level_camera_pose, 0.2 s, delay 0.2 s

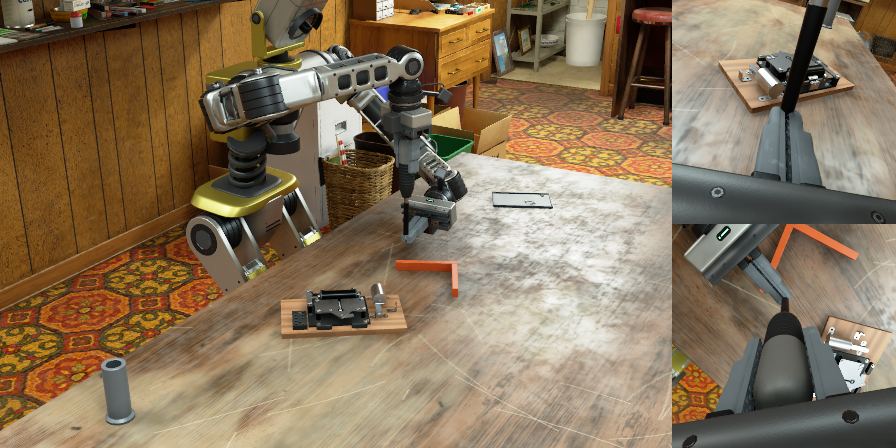R 133 598 1755, 4 100 3, 53 1 -85, 32. L 138 762 1765, -52 22 -82, -85 0 53, 1. Base. Camera 853, -1 38 92, 100 2 0
R533650689504600503553501415032 L534691691448522418415500553001 B500500500

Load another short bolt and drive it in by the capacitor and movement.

R533650689504600503553500415000 L534690691448522418415500553015
